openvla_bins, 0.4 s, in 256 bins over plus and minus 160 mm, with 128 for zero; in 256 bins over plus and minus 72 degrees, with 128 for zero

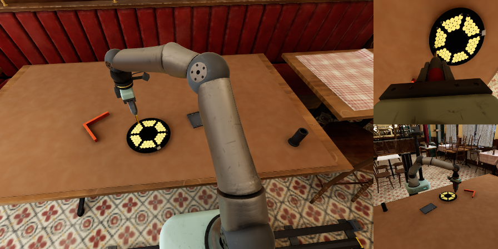R -243 -78 751, 0 64 77, 36 72 -60, 30. Base. Camera 653, 0 -64 -77

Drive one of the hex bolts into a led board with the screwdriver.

128 127 126 128 128 128 0 128 128 128
